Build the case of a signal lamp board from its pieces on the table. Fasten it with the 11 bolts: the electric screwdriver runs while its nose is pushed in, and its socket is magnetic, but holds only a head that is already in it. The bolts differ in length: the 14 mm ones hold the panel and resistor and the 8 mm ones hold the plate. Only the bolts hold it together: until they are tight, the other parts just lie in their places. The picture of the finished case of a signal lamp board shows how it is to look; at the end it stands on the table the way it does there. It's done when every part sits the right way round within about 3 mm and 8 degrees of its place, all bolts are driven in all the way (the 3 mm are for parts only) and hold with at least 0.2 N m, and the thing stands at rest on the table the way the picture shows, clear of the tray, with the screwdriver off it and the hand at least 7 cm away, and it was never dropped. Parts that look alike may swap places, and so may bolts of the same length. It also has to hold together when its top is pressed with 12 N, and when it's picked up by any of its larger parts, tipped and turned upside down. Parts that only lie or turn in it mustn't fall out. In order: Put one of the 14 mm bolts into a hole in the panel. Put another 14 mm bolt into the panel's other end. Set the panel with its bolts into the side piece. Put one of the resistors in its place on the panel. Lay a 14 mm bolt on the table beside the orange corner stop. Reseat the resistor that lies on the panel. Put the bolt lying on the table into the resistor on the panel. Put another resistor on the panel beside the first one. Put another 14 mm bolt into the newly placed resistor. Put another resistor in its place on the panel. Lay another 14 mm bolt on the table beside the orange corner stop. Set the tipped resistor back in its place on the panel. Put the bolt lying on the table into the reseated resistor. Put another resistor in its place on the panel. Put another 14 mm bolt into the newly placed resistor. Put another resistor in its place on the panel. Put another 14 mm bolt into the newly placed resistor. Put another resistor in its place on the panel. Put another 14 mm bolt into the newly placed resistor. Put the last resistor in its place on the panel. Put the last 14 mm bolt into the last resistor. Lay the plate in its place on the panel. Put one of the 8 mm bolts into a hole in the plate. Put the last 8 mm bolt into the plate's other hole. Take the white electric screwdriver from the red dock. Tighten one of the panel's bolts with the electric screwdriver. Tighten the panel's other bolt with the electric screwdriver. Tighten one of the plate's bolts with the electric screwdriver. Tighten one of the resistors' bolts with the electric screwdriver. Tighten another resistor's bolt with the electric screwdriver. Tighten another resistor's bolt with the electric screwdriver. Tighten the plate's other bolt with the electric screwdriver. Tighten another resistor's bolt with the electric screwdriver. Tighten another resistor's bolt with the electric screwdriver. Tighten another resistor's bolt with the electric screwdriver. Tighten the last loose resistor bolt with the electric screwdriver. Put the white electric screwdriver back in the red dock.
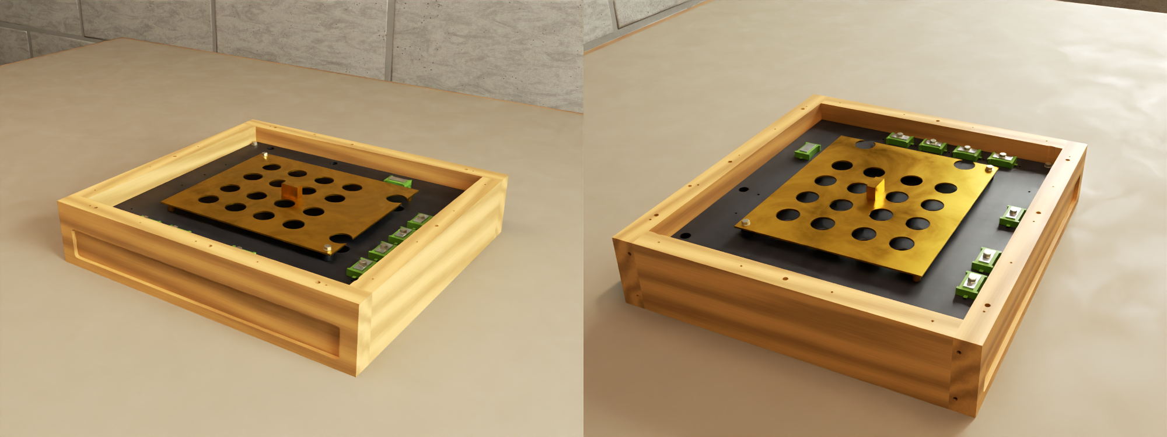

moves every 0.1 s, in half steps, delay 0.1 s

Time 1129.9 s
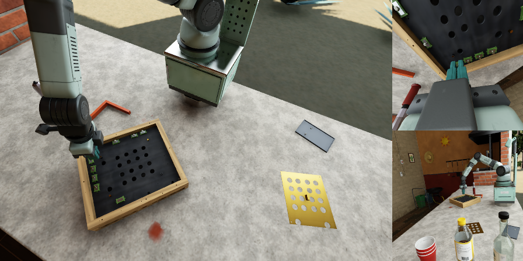C557 R424641311487599497521500402006e443523367

R486508500500496500500
R493504502
hold
hold
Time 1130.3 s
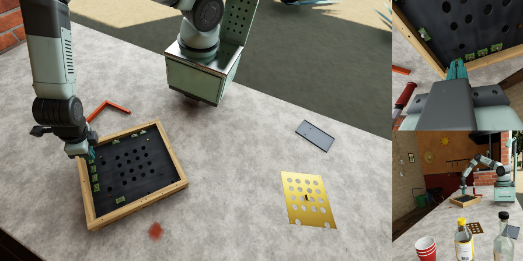C557 R421643311488599497525500403006e440526369

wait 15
R499504499
R499508499
R500510500
R499508499
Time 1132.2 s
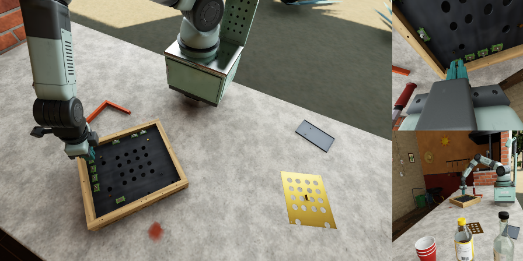C557 R421643311488599497524500403006e439527369

R497508500
R499508501
R500508500
R500508500
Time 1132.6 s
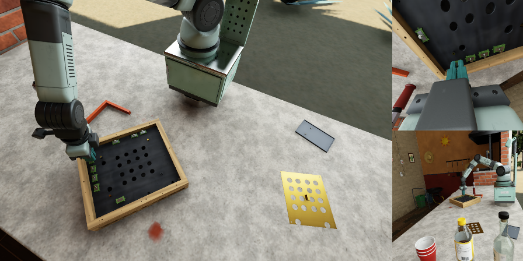C557 R421645311488599496524500403006e439528368

R499506499
R499504499
hold
R500502500
